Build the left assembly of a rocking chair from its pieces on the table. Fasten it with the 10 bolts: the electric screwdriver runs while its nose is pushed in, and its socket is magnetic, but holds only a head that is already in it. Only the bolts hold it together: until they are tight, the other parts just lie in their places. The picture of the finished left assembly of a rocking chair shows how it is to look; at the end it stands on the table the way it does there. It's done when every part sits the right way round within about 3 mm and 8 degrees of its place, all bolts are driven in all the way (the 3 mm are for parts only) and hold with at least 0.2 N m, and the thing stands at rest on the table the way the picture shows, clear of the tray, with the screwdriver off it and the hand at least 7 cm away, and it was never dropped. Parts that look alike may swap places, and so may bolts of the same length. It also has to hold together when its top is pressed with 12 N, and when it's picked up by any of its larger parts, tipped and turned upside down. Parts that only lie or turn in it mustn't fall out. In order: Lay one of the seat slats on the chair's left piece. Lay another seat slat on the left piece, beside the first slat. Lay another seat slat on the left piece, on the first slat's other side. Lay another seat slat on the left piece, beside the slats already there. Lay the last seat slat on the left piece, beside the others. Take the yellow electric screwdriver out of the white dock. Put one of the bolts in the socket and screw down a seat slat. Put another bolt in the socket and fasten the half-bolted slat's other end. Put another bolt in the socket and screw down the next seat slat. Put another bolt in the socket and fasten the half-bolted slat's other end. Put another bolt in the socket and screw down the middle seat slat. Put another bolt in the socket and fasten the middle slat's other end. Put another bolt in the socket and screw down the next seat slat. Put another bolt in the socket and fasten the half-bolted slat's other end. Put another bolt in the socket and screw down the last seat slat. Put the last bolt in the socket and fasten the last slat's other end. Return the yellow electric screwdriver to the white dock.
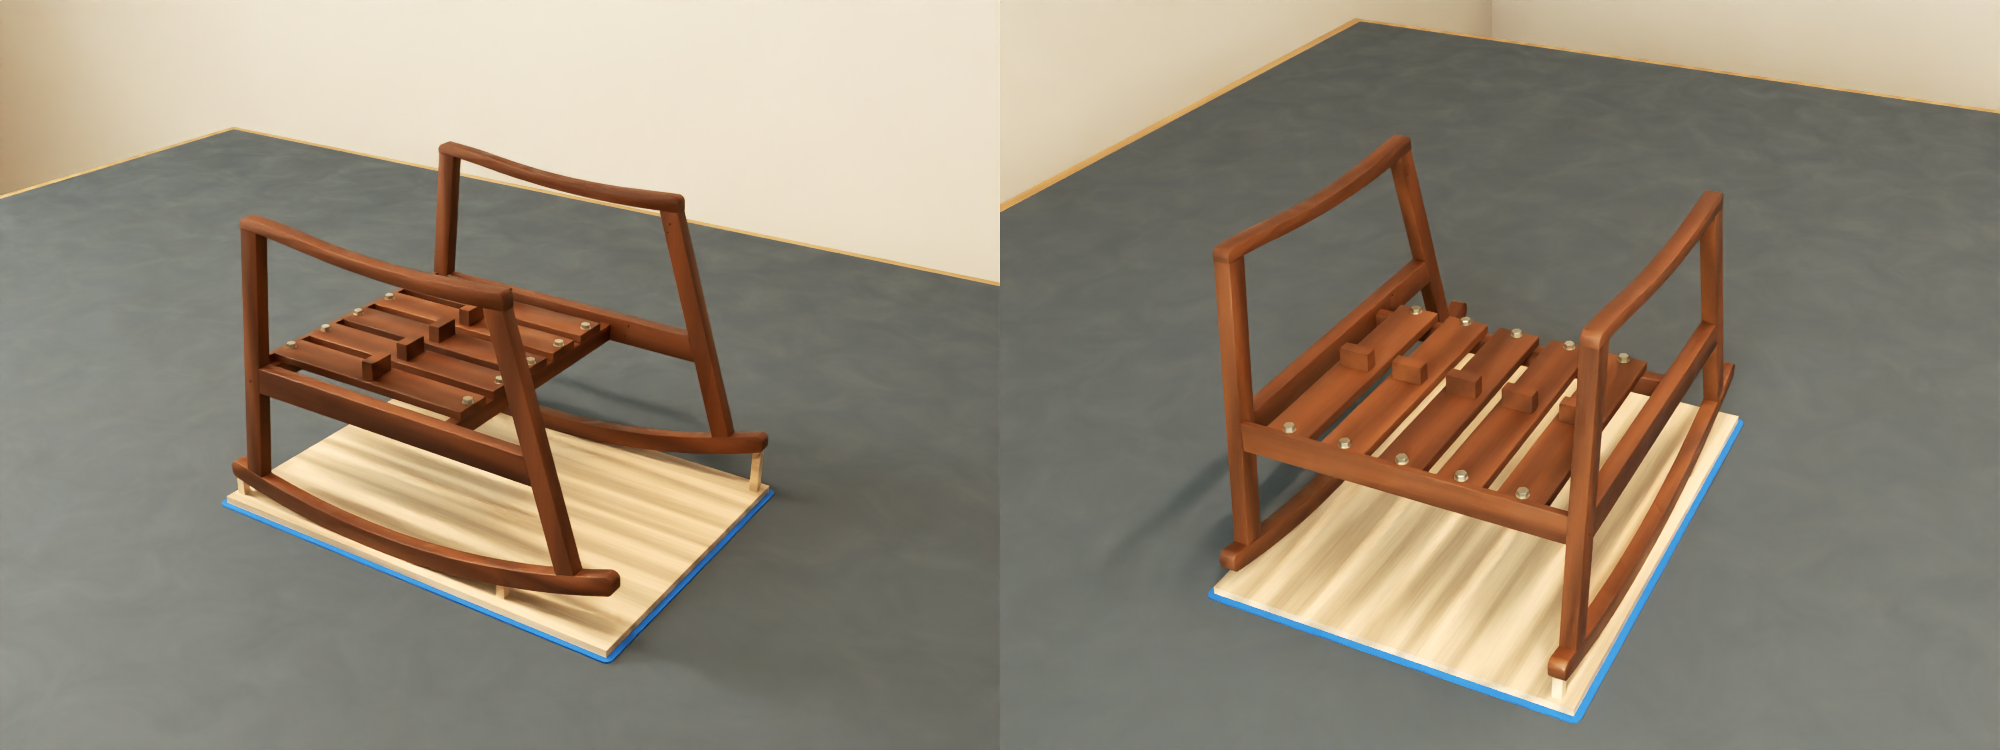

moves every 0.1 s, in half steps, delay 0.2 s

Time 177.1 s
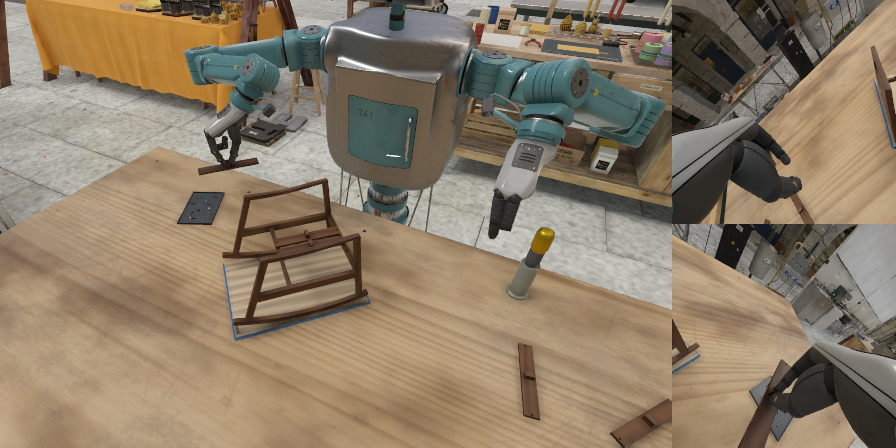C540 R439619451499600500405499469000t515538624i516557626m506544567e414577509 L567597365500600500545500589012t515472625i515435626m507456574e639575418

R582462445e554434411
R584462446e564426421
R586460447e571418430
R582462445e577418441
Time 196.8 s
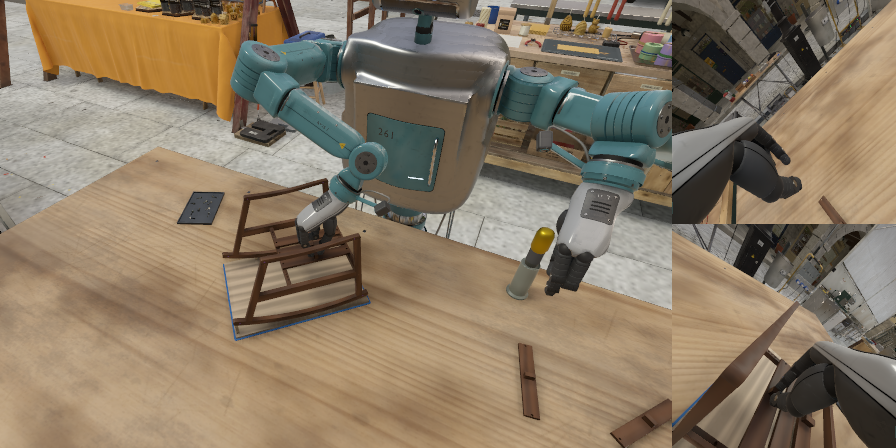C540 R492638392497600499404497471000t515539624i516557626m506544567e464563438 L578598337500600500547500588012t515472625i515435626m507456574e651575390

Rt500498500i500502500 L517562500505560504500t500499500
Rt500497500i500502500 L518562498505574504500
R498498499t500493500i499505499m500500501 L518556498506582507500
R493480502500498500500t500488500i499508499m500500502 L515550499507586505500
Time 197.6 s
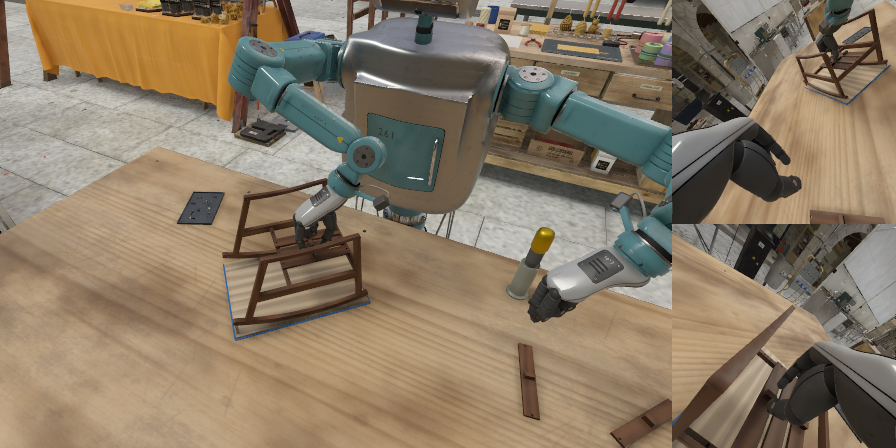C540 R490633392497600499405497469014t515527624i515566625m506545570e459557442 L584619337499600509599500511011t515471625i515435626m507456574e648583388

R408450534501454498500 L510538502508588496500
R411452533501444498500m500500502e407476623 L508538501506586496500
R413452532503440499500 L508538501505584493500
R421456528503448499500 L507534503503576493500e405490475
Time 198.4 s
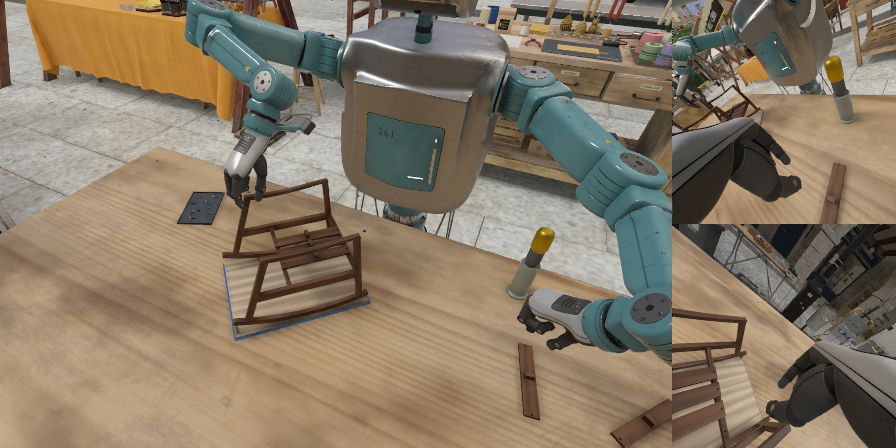C540 R456613405500600500443500418012t515528624i515566625m507544573e428552488 L588634338516598510549501413011t515471625i515435626m507456574e611582374

R409458532500486500500 L516558502501580492500
R409456532 L516568502500574494500e487516501
R417460529 L514566503498558493500
R431466525 L509556503498540495500
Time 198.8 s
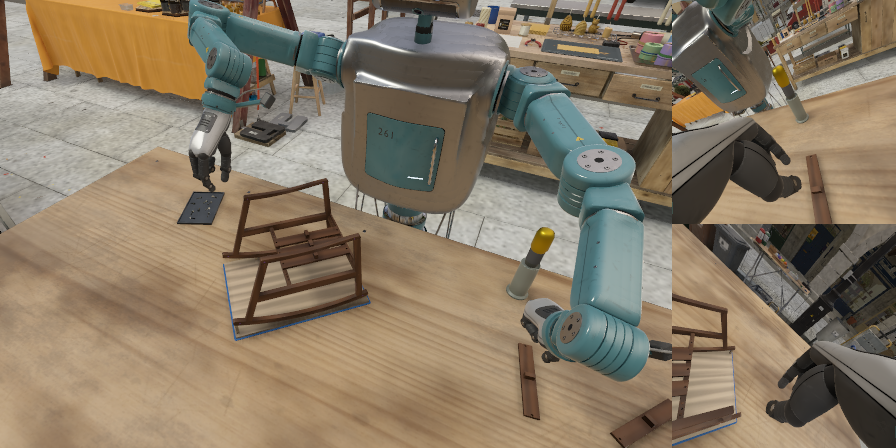C540 R437604411500600500454500411012t515528624i515566625m507543574e425556504 L591645338523597499495500400011t515471625i515435626m507456574e603584374

R448476519 L506544502
R464484512 L503530499500506500500
R480490508 L501518498
R490494505 L498510499
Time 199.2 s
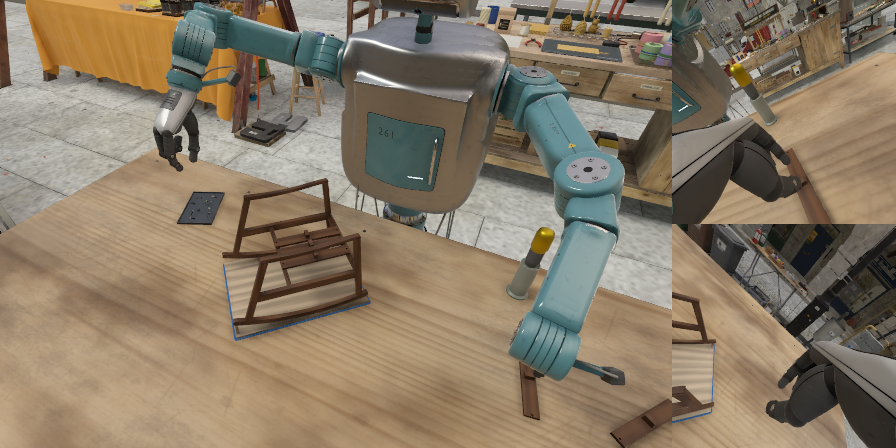C540 R424598416501600500455500411012t515528624i515566625m507543574e424558510 L593656338525596493472500404011t515471625i515435626m507456574e603587375

L500504500
hold
hold
hold
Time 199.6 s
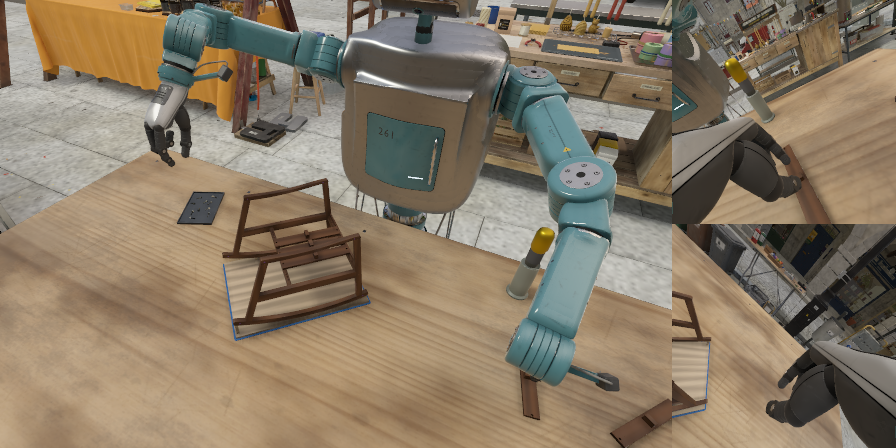C540 R422597417500600500454500411012t515528624i515566625m507543574e424559511 L593658338525597493471500404011t515471625i515435626m507456574e602588375

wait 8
L500504500
L498508499
L498510499
L500510500
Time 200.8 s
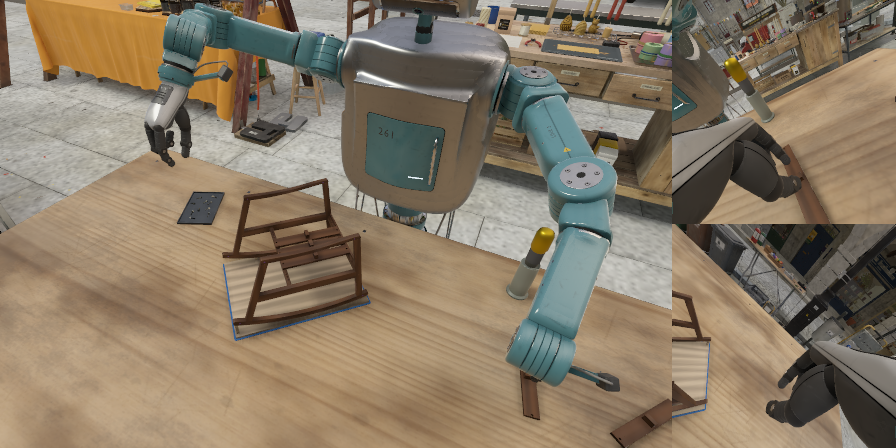C540 R422597417500600500454500411012t515528624i515566625m507543574e424559511 L593658338525597493471500404011t515471625i515435626m507456574e602589375

L500510500
L501510498
L501510498
L500510500
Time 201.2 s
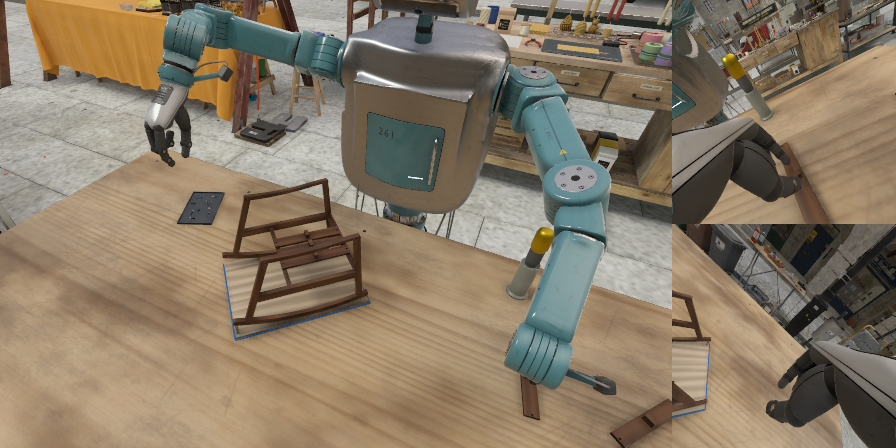C540 R422597417500600500454500411012t515528624i515566625m507543574e424559511 L593661338525597493471500404011t515471625i515435626m507456574e600590375

L500508500
L500508500
L500510500
L498510499
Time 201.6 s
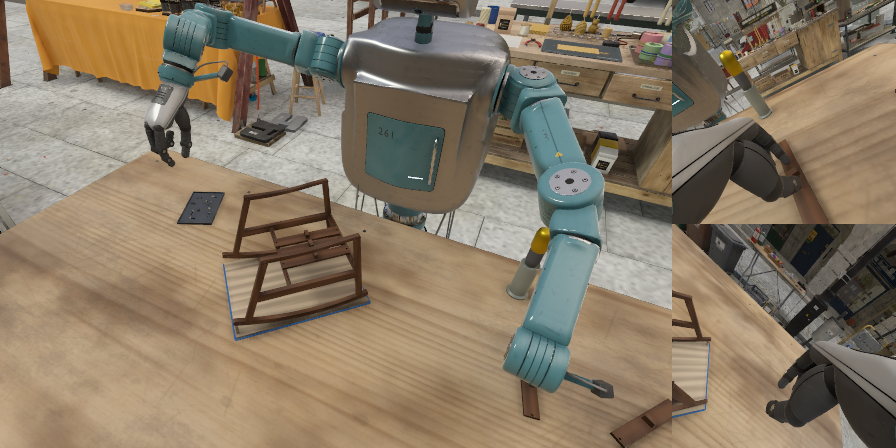C540 R422597417500600500454500411012t515528624i515566625m507543574e424559511 L593662337525597493471500404011t515471625i515435626m507456574e599592376

L498508499
L498506499
L500500500t500501500
Li500500499
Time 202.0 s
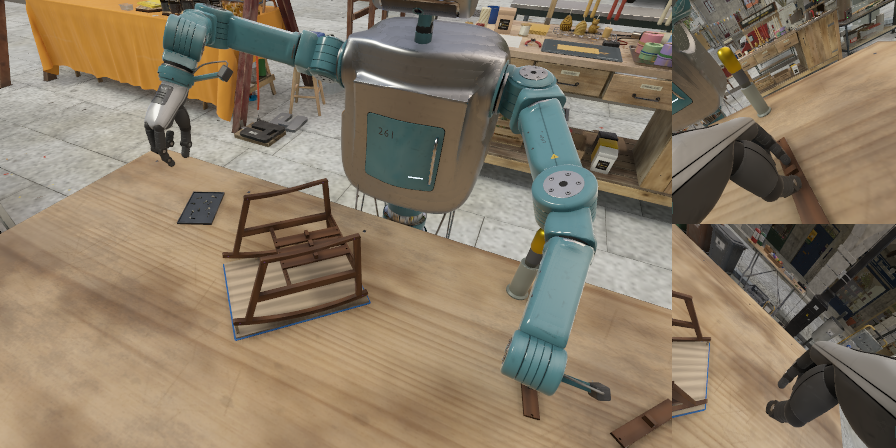C540 R422597417500600500454500411012t515528624i515566625m507543574e424558511 L593664337525597492471500404010t515471624i515435626m507456574e598593376

hold
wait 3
Lt500496500i500502501
Lt500495500i500503501
Lt500495500i500504500
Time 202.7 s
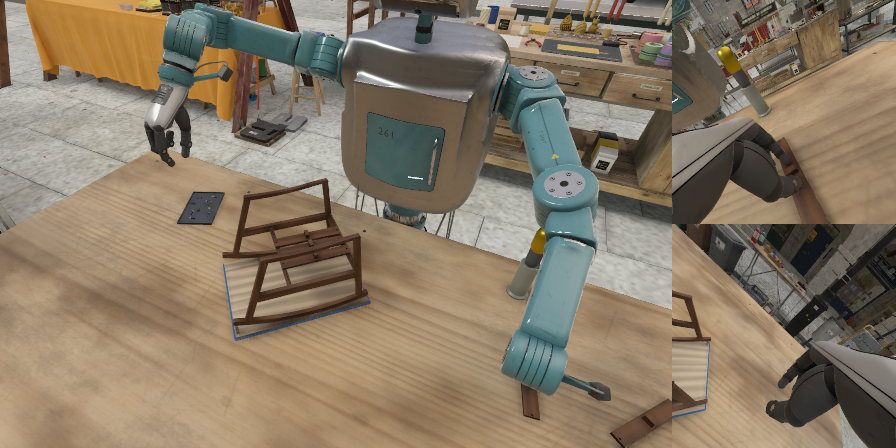C540 R422597417500600500454500411012t515528624i515566625m507543574e424559511 L593664337525597492471500404011t515471624i515435625m507456574e598593376

Lt500495500i501507500
Lt500495500i501506500
Lt500495500i501506500
Lt499495500i500506500
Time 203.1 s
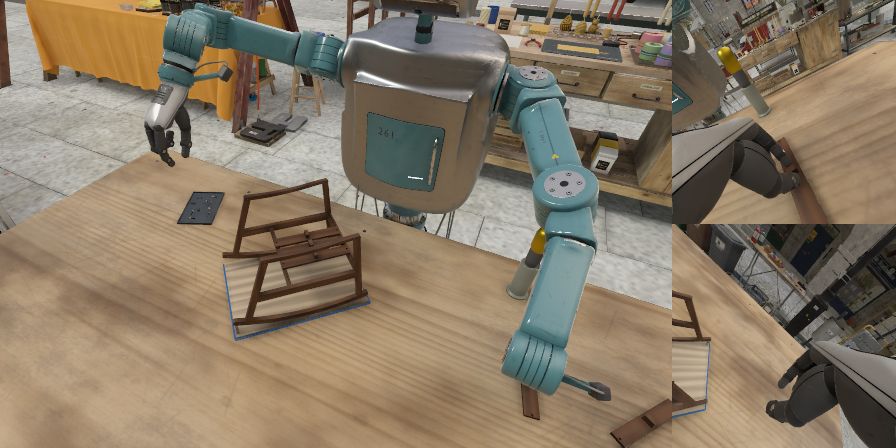C540 R422597417500600500454500411012t515528624i515566625m507543574e424559511 L593664337525597492471500404002t515466625i516440626m507456574e598593376

Lt500499499i500503499
Lt500495498i501506497m500500498
Li501507497m500500497
Lt500490498i501508497m500500497
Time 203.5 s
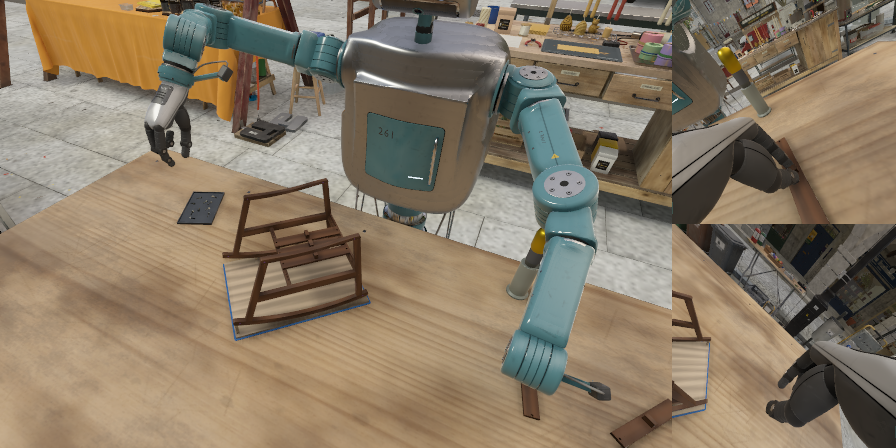C540 R422597417500600500454500411012t515528624i515566625m507543574e424559511 L593663337525597493471500404000t515464625i516444627m507456574e598593376

Lt500491498m500500497
Lm500500497
Lm500500497
Lm500500497
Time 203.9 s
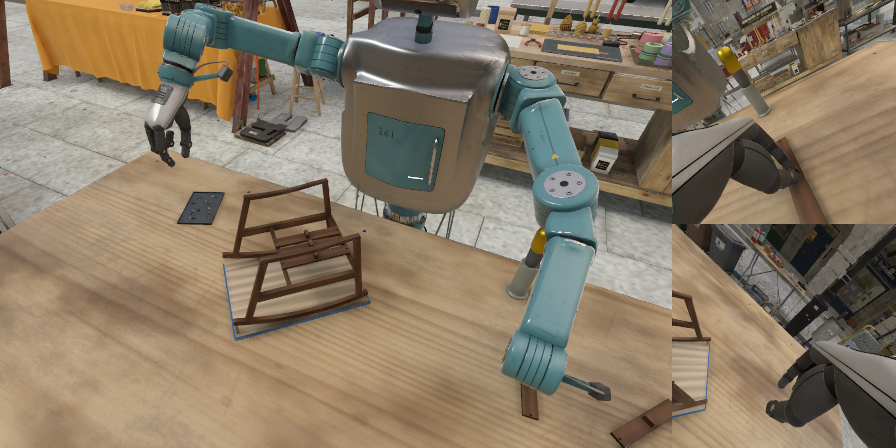C540 R422597417500600500454500411012t515528624i515566625m507543574e424559511 L593664337525597492471500404000t515462625i516444626m507456570e598593376

hold
hold
Lm500500499
hold
hold
hold
hold
hold
Lt501493498
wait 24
L499486504500498500500
L495468509
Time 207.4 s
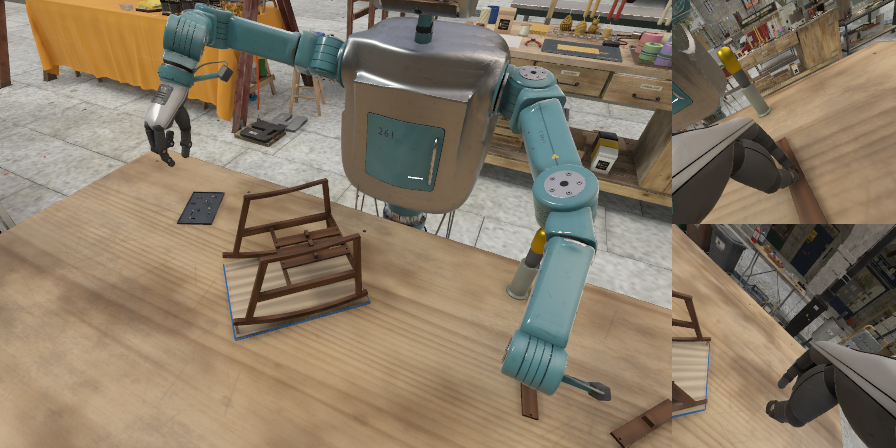C540 R422597417500600500454500411012t515528624i515566625m507543574e424559511 L593664337525597492471500404000t515462625i516444626m507456566e598593376

L483454523500492500500
L466448545500486500500
L456446560500480500500
L450444567500474500500
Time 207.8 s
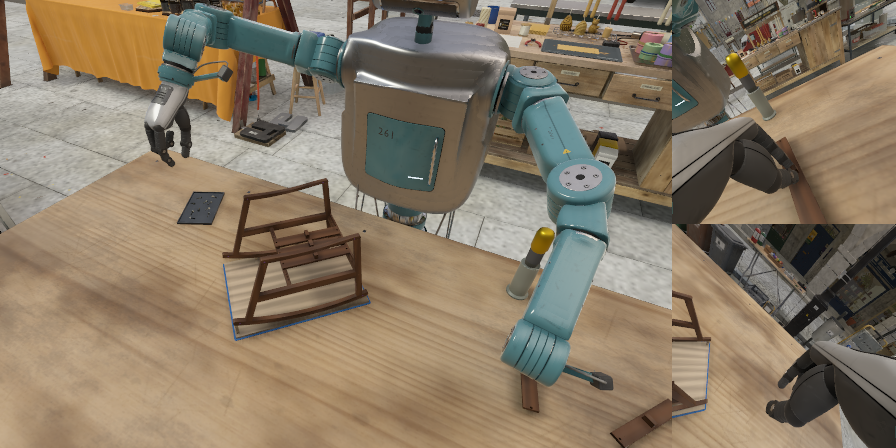C540 R422597417500600500454500411012t515528624i515566625m507543574e424559511 L590657341525597493475500403000t515462625i516444626m507456566e606586375

L444444569502470501500e528468500
L442448570502466501500
L442450570502460501500
L443450566502454501500
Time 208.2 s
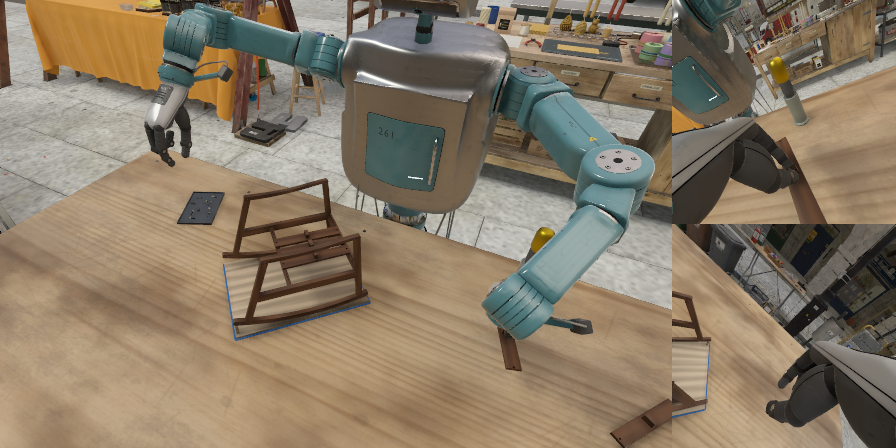C540 R422597417500600500454500411012t515528624i515566625m507543574e424558511 L579645355526596497493499400000t515462625i516444626m507456566e613580375

L440452563502448501500e523480502
L438456564502442501500
L431462564502438501500
L426466560501434503500
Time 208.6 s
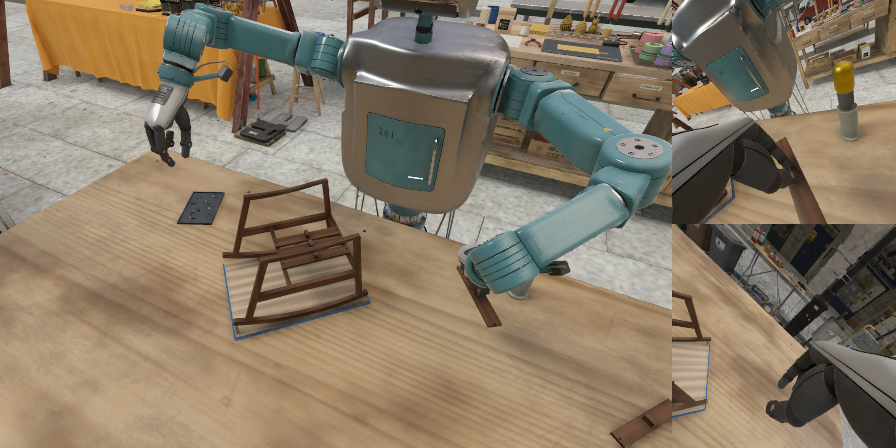C540 R422597417500600500454500411012t515528624i515566625m507543574e424559511 L567635369526596506527498404000t515462625i516444626m507456566e619576375

L421470556501430503500e521484506
L418474553501428503500
L415478550502428501500
L412482548501430503500e499478502
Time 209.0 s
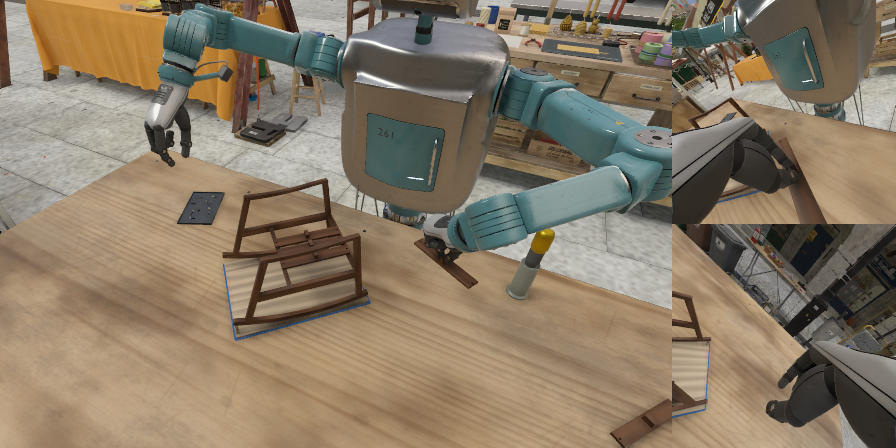C540 R422597417500600500454500411012t515528624i515566625m507543574e424559511 L551628383520597516568498427000t515462625i516444626m507456566e623572376

L409486545501432503500
L409490543501434503500
L408494540501440503500e454450498
L404496539499444504500
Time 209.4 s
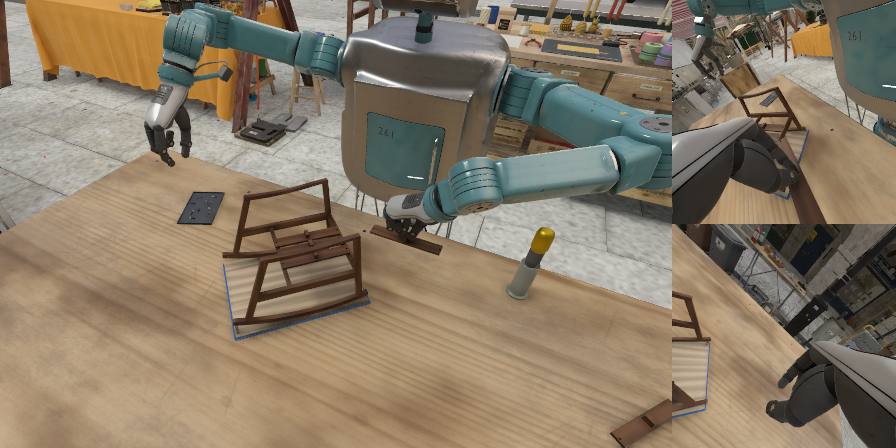C540 R422597417500600500454500411012t515528624i515566625m507543574e424558511 L533624393510596524595498468000t515462625i516444626m507456566e620567376

L404498539499450502500
L404500541499456502500
L404504539499462502500
L402506538499468502500
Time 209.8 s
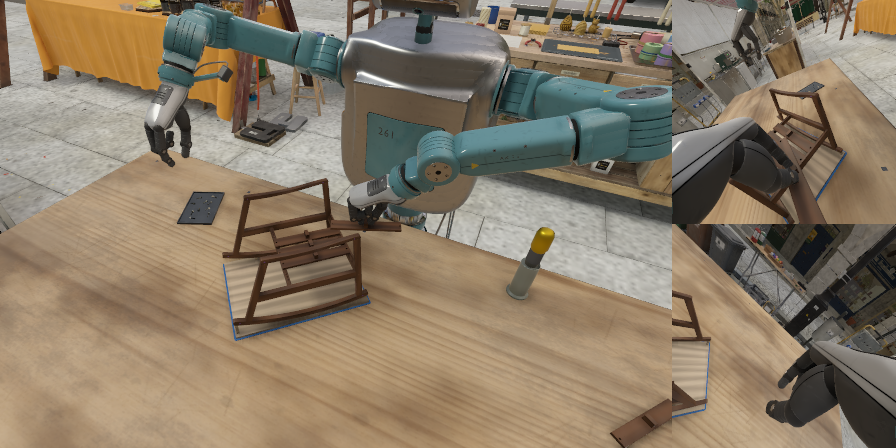C540 R422597417500600500454500411012t515528624i515566625m507543574e424558511 L513623402500596526600498506000t515462625i516444626m507456566e602553378

L402510538499472502500
L404516539499476502500e401522521
L422526533499482504500
L445536520499486502500
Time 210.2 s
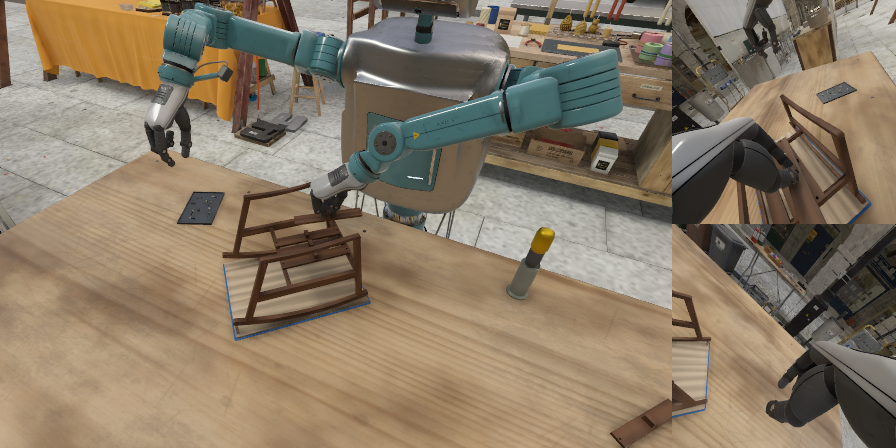C540 R422597417500600500454500411012t515528624i515566625m507543574e424559511 L493625410494597525596498528000t515462625i516444626m507456566e580550383

L469536508
L488534504
L496524499
L498514499
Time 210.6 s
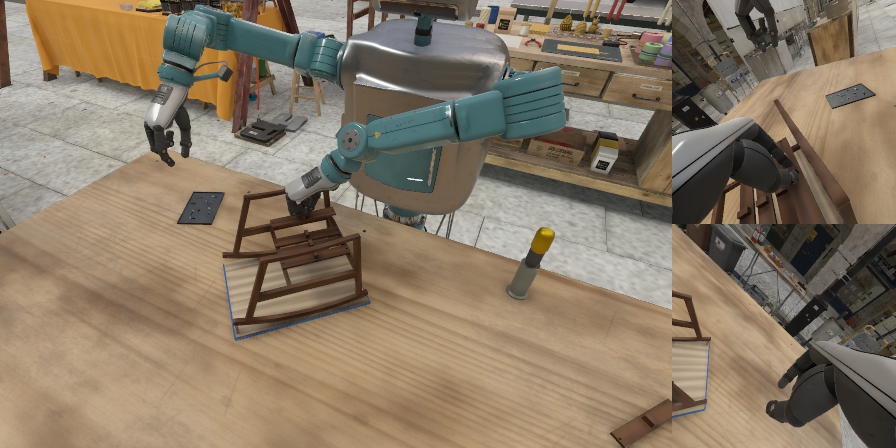C540 R422597417500600500454500411012t515528624i515566625m507543574e424559511 L483632414492596525594499535000t515462625i516444626m507456566e572557384

L498506499497500501500
L500502500
hold
hold
